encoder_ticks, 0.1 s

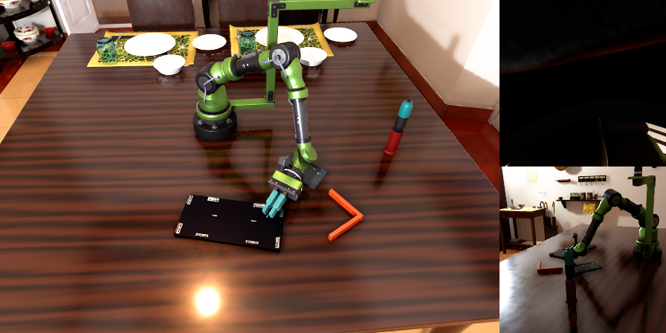R joints -58 56 -18 102 -95 68 -45, 458 155 28, 72 -61 -34, 65 76 0, 13. Camera 1111 41 865, -71 6 -70, 9 100 0
1388,2688,1842,3212,965,2819,1532,13

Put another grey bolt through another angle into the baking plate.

1389,2687,1844,3212,966,2817,1531,9
